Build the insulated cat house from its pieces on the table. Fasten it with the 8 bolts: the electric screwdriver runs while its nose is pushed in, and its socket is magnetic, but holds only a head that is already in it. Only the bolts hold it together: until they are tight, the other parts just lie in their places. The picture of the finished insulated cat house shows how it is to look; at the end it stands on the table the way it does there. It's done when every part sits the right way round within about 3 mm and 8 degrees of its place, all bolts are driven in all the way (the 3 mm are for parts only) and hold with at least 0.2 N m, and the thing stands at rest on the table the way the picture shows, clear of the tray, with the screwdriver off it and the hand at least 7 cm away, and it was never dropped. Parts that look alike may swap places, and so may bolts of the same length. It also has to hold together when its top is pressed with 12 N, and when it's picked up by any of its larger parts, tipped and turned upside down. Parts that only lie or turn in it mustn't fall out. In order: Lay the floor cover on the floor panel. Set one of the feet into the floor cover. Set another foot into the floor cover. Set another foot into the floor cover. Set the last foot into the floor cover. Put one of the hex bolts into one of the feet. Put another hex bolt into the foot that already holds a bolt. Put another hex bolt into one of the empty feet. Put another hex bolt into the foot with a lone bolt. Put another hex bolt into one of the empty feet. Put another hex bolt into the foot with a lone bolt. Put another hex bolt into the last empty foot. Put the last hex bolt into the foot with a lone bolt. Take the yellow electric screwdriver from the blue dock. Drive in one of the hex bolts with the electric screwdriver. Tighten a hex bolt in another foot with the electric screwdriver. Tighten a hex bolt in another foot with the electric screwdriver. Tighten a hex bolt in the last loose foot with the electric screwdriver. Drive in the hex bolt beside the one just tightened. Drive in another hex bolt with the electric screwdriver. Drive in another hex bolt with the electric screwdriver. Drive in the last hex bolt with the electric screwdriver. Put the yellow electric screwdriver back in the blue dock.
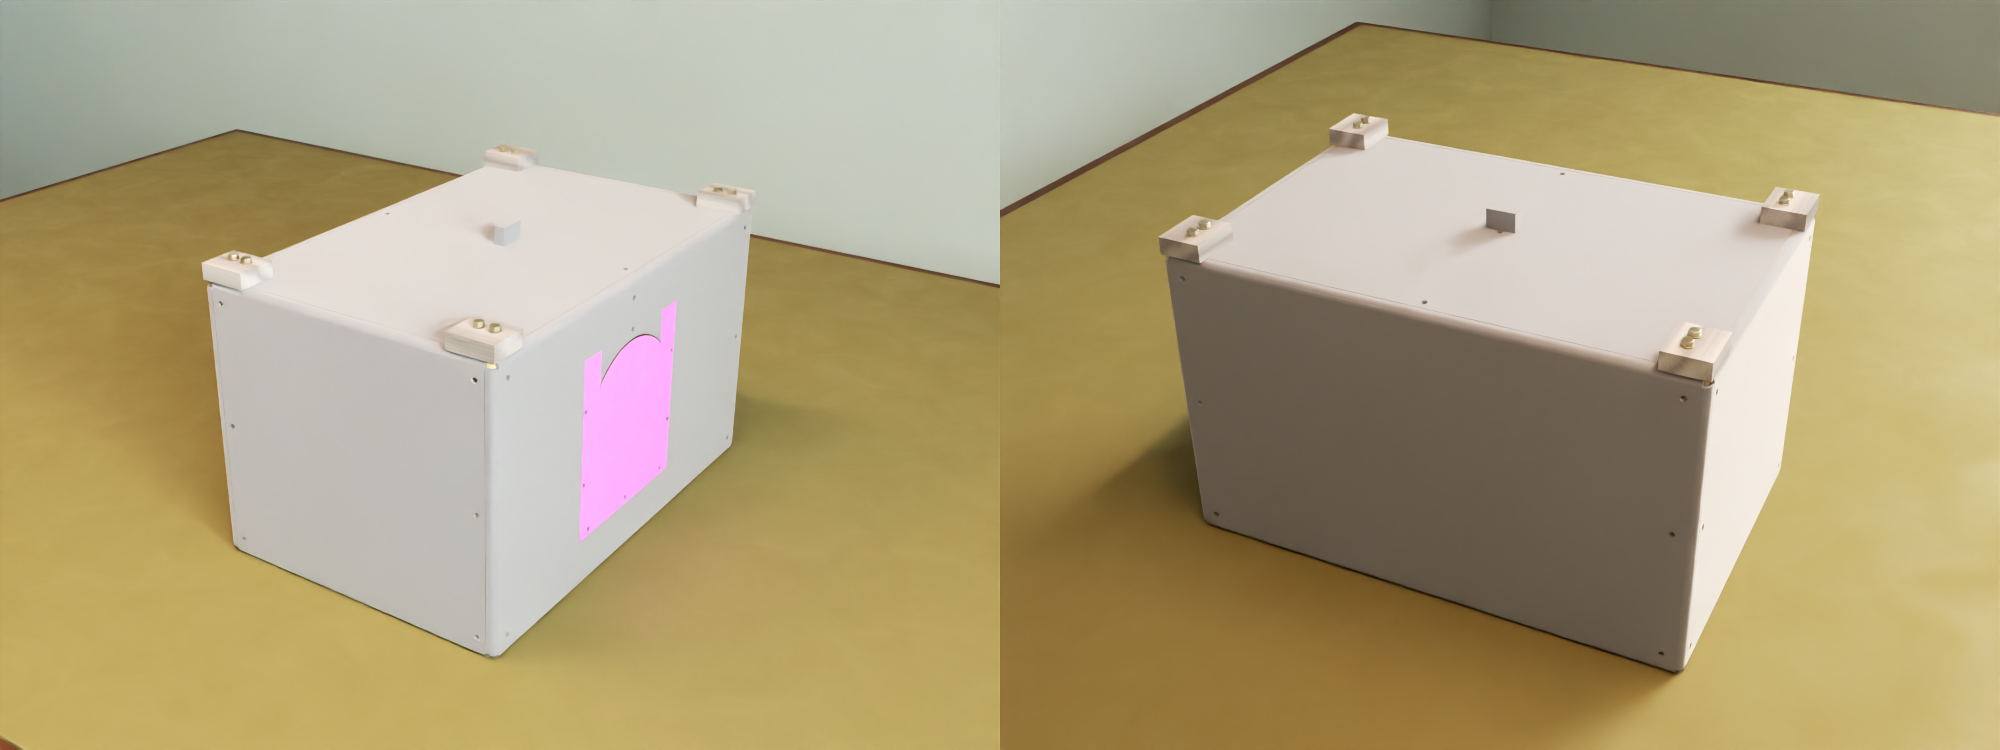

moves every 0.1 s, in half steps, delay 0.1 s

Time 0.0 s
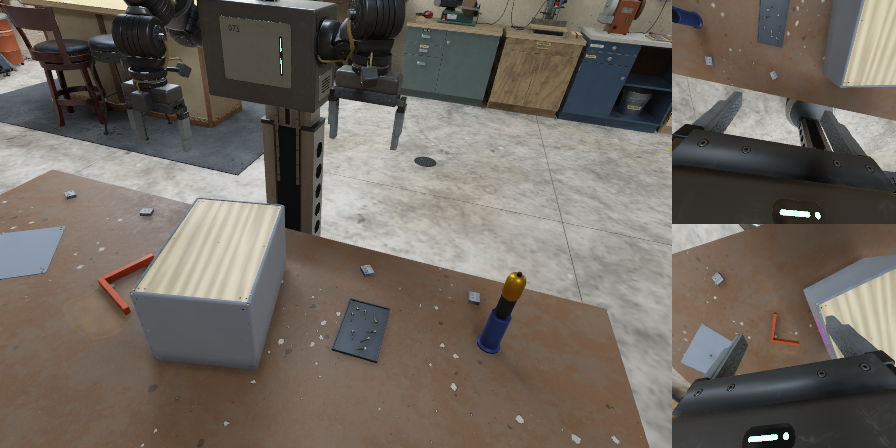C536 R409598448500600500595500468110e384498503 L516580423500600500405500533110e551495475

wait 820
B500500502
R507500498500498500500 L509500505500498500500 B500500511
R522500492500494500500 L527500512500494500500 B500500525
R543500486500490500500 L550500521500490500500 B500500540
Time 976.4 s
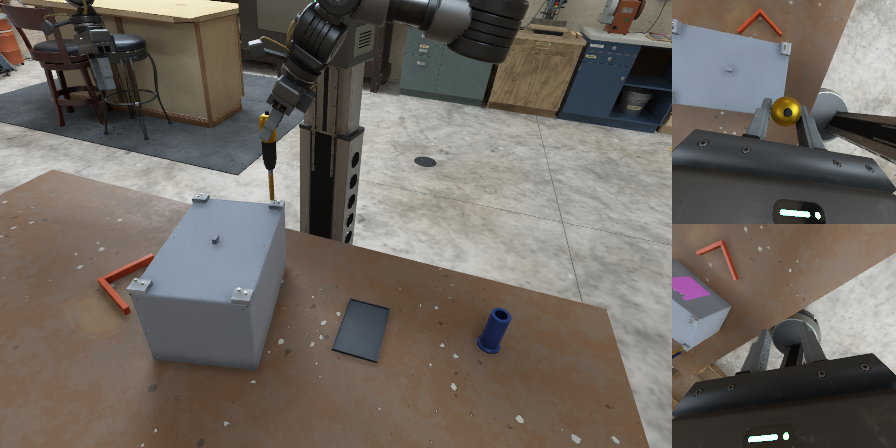C536 R357586500513597480427522564039e329508570 L468583433453588507515500599034e560527421

hold
hold
hold
hold
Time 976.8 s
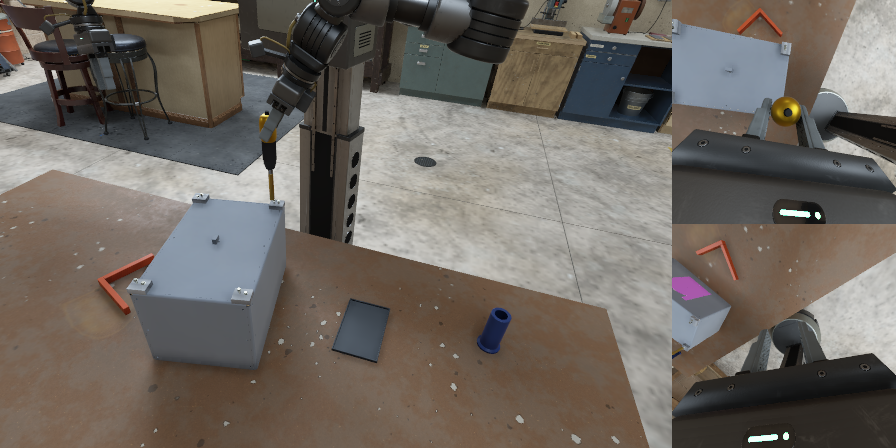C536 R357586500513597480427522564039e329508570 L468583433453588507515500599034e560527421

hold
hold
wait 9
L502500501
hold
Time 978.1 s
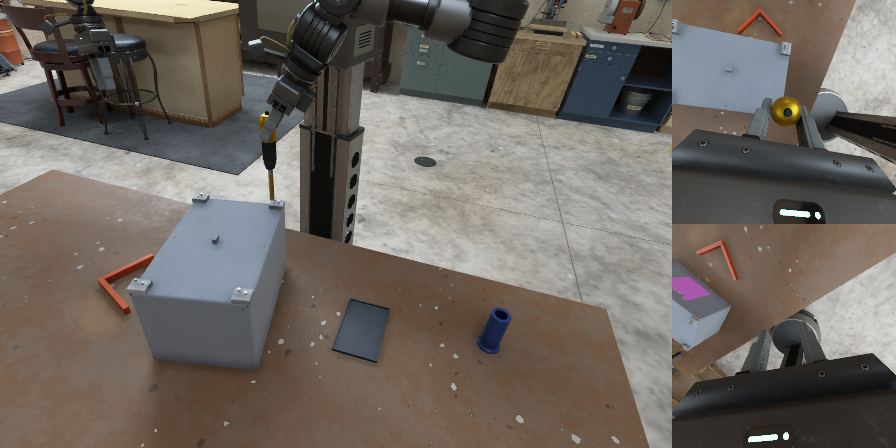C536 R357586500513597480427522564039e329508570 L468583433453588507515500599034e560527421

L500498500
hold
L500498500
hold
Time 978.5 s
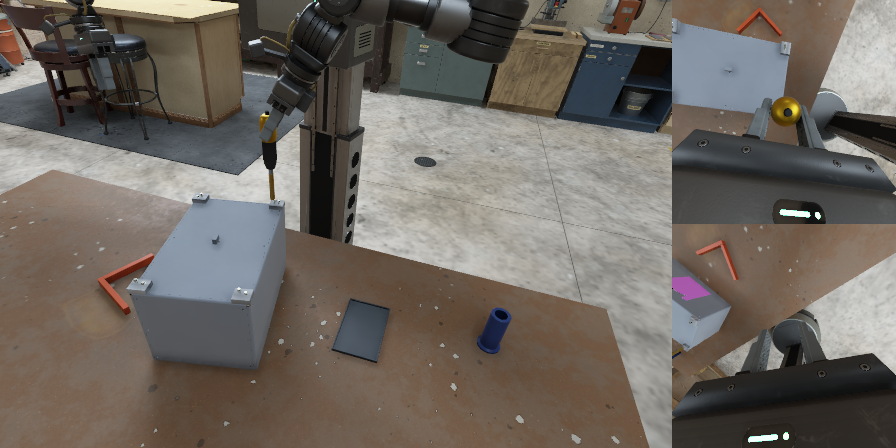C536 R357586500513597480427522564039e329508570 L468583433453588508515499599034e560527421

hold
hold
hold
hold
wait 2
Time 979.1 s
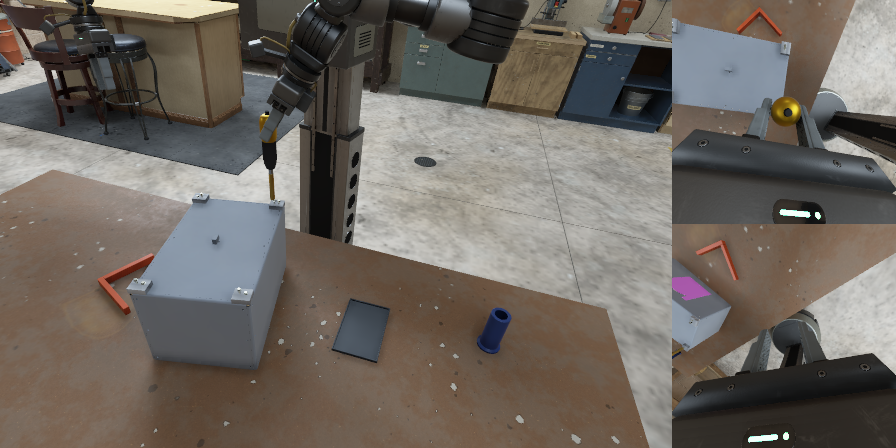C536 R357586500513597480427522564039e329508570 L468583433453588508515499599034e560527421

hold
hold
hold
hold
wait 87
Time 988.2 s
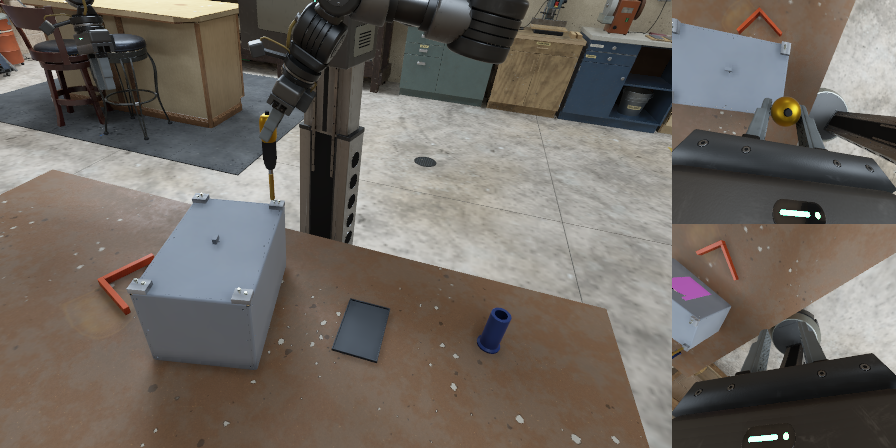C536 R357586500513597480427522564039e329508570 L468583433453588508515499599034e560527421

hold
hold
hold
hold
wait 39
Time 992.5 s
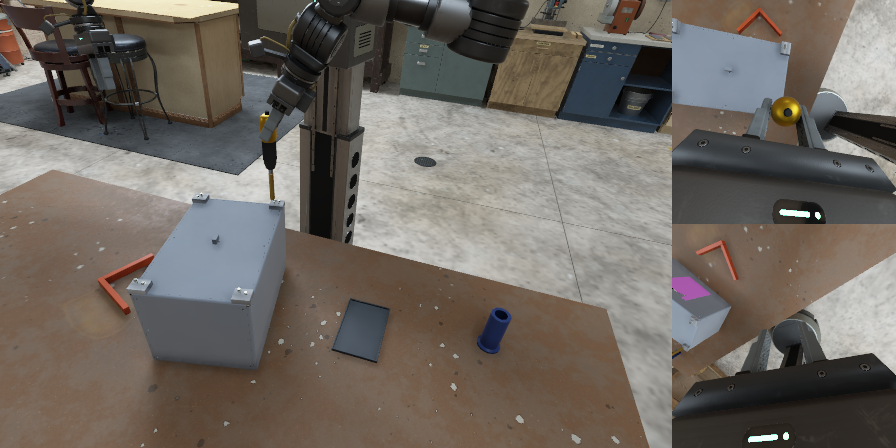C536 R357586500513597480427522564039e329508570 L468583433453588508515499599034e560527421

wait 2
L500496500
L502494501
L504494501
L506496499
L506500499
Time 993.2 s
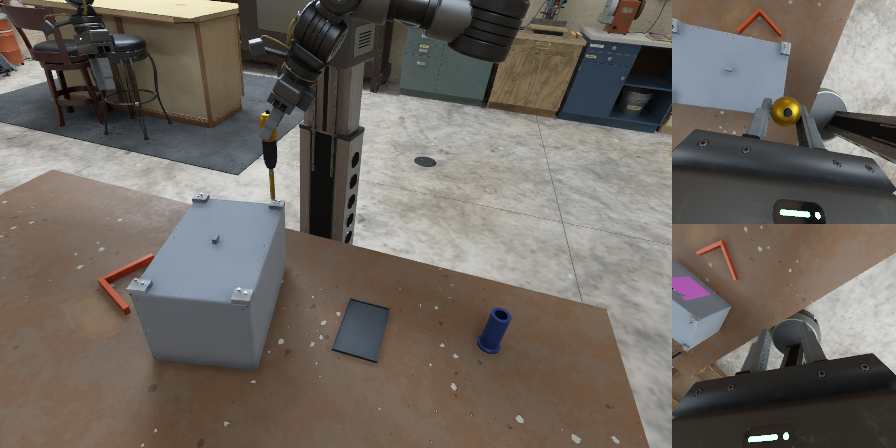C536 R357586500513597480427522564039e329508570 L468582433453588508515499599034e561526421

L504502498
hold
L500500500
hold
L500500503
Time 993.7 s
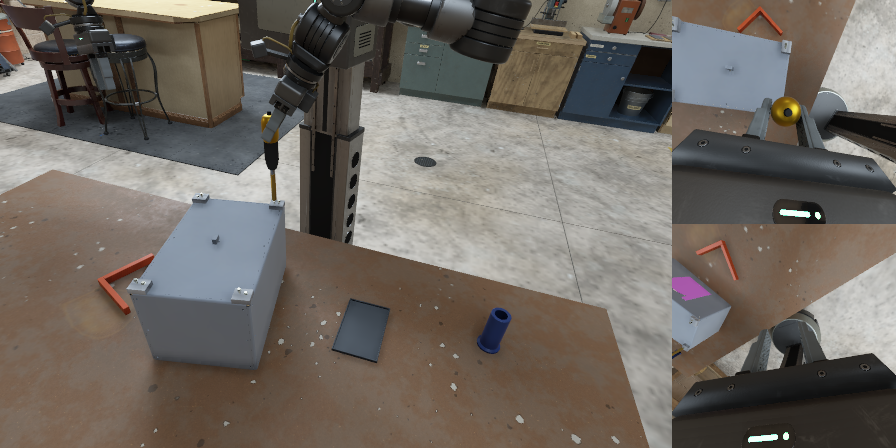C536 R357586500513597480427522564039e329508570 L469583433453588508515499599034e561527421

hold
L502500501
hold
L500500500
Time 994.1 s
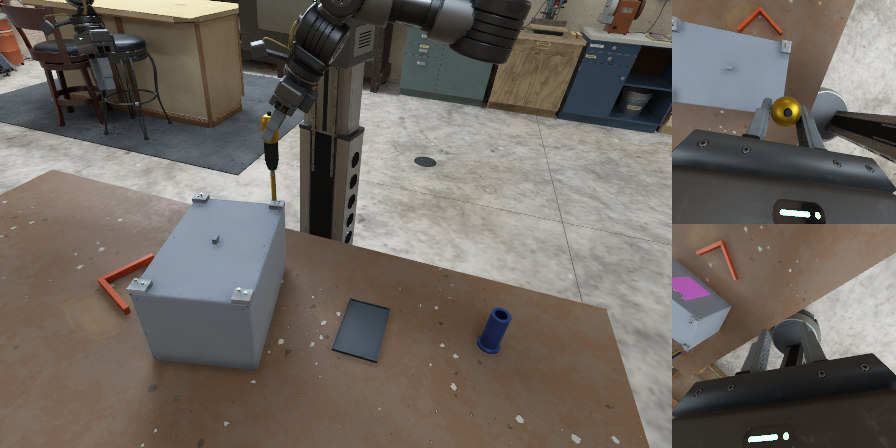C536 R357586500513597480427522564039e329508570 L469583433453588507515499599034e561527421

L500500500
hold
L502500501
L502502501
L500498500
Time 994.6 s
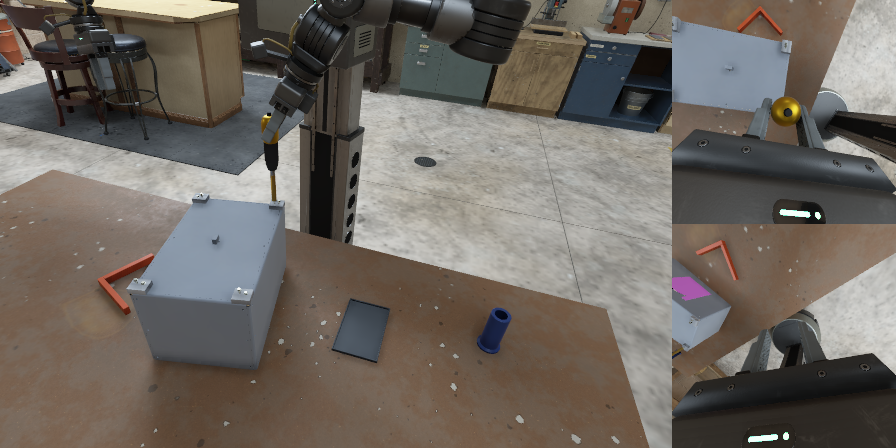C536 R357586500513597480427522564039e329508570 L469584433453588507515500599034e561527421

hold
hold
hold
hold
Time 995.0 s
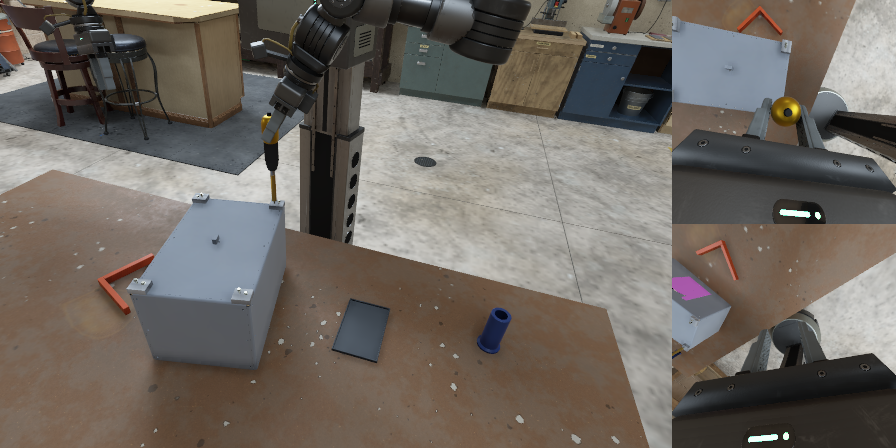C536 R357586500513597480427522564039e329508570 L469584433453588508515499599034e561527421

hold
L502498501
hold
hold
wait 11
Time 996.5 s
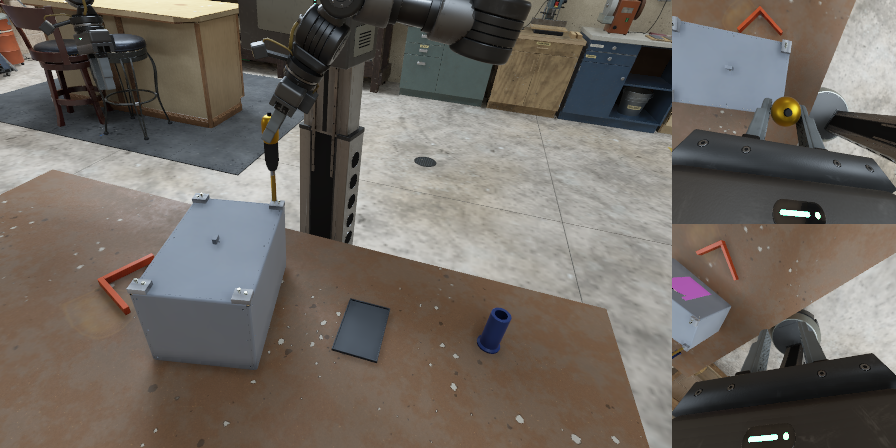C536 R357586500513597480427522564039e329508570 L469584433453588507515499599034e561527421

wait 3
L500500503
L500504503
L502508501
L500510500
hold
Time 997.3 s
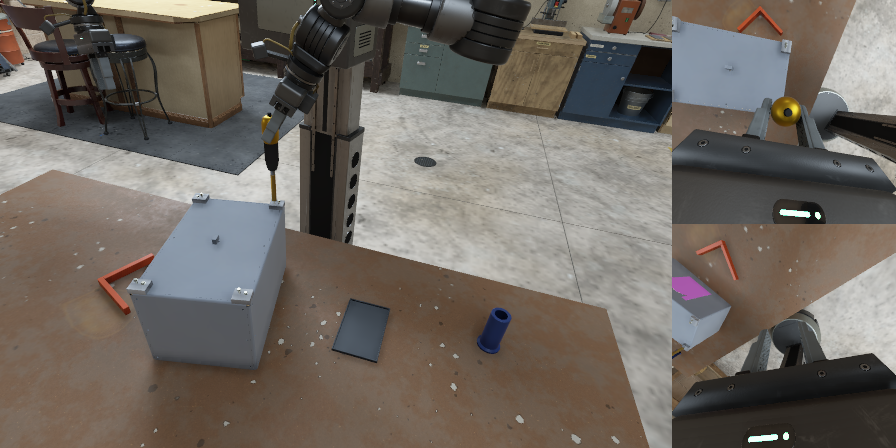C536 R357586500513597480427523564039e329508570 L469584433453588507515500599034e561527421

L500508500
hold
L502508501
hold
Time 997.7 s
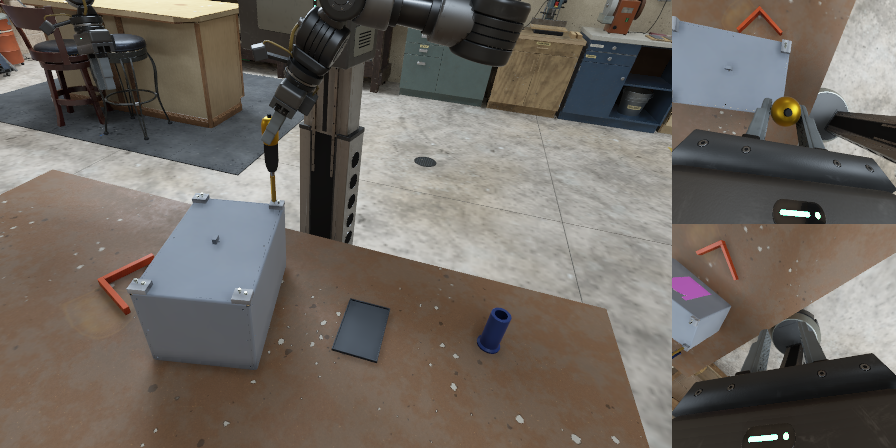C536 R357586500513597480427523564039e329508570 L469585433453588508515499599034e561528421

hold
L498506499500500500500
L499506502
hold
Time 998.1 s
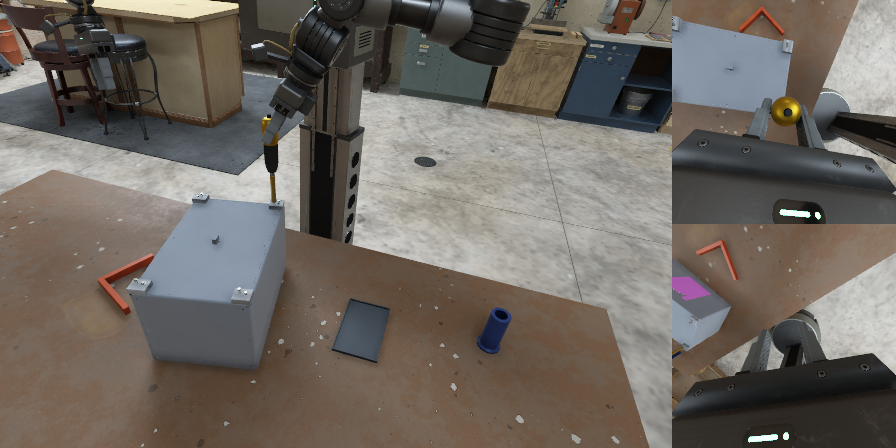C536 R357586500513597480427523564039e329508570 L469585433453588506514500599034e561528421

Le494532501
L500510500
hold
hold
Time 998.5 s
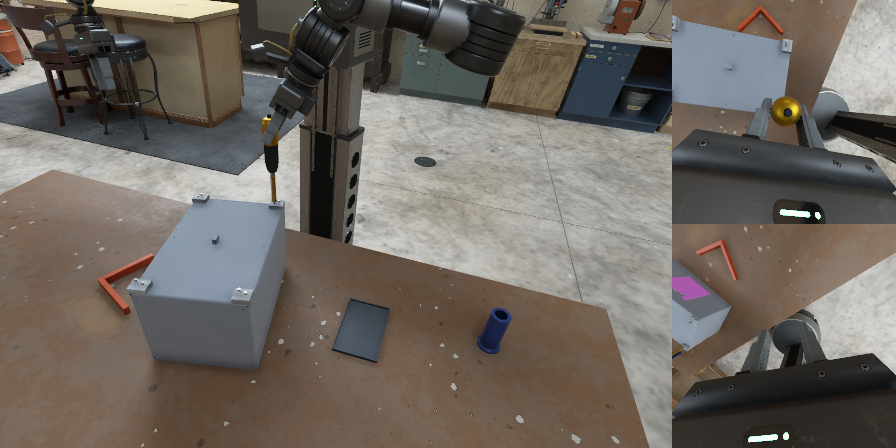C536 R357586500513597480427522564039e329508570 L469585433453588507515500599034e560531421

hold
hold
hold
L500510500
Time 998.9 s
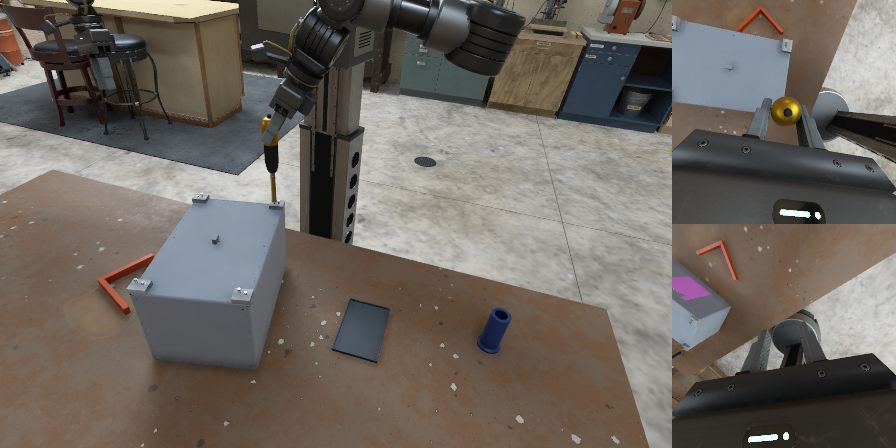C536 R357586500513597480427523564039e329508570 L469585433453588507515500599034e560531421

hold
hold
hold
hold
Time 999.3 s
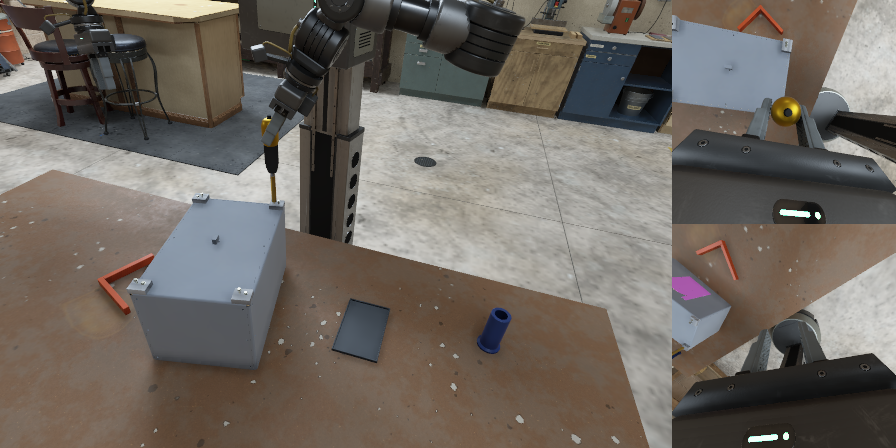C536 R357586500513597480427523564039e329508570 L469585433453588507515500599034e560532421

L502510501
hold
hold
hold
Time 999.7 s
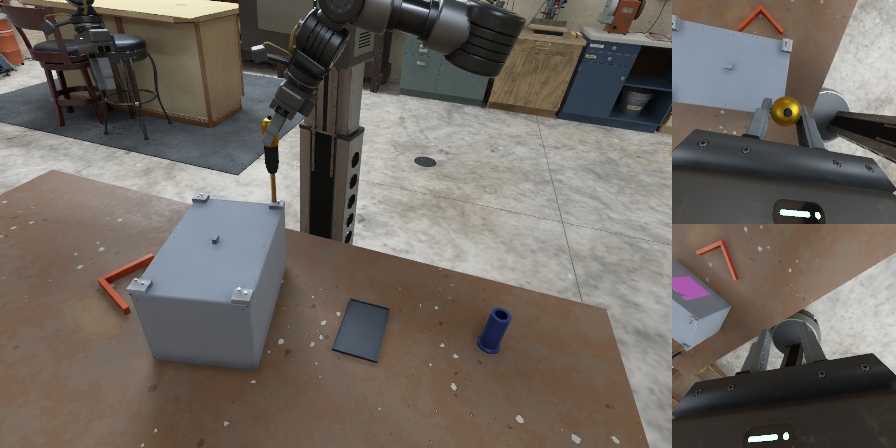C536 R357586500513597480427523564039e329508570 L469585433453588506514501599034e560532421

hold
L500510500
hold
hold
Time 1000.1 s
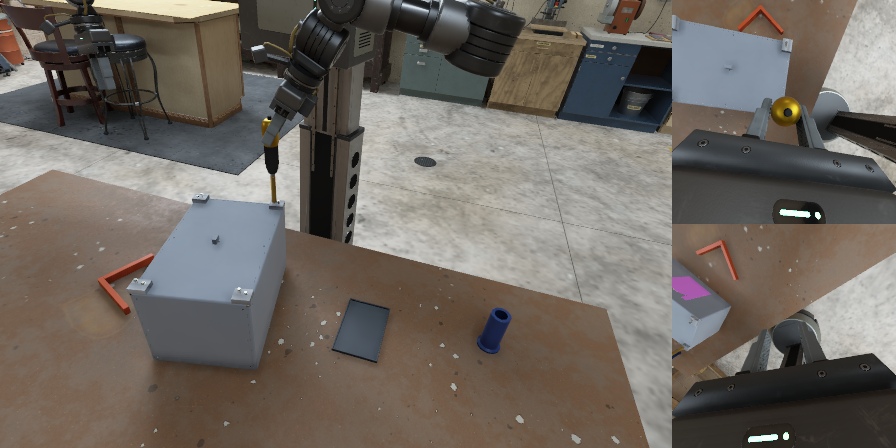C536 R357586500513597480427523564039e329508570 L469585433453588507515500599034e560532421

hold
hold
hold
hold
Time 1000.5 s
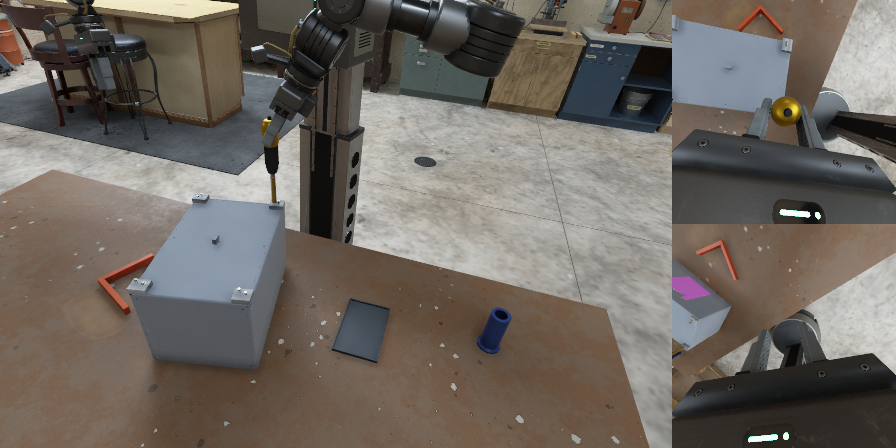C536 R357586500513597480427523564039e329508570 L469586433453588507515500599034e560532421

L500510500
hold
hold
hold
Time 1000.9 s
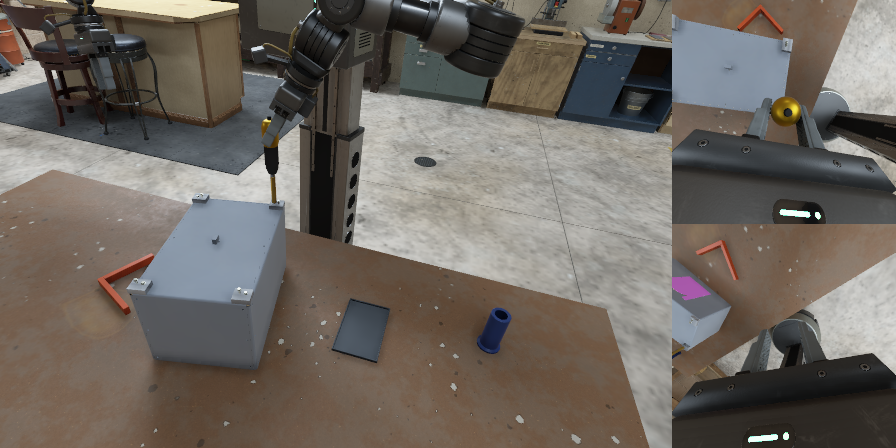C536 R357586500513597480427523564039e329508570 L469586433453588507515500599034e560532421

hold
hold
hold
hold
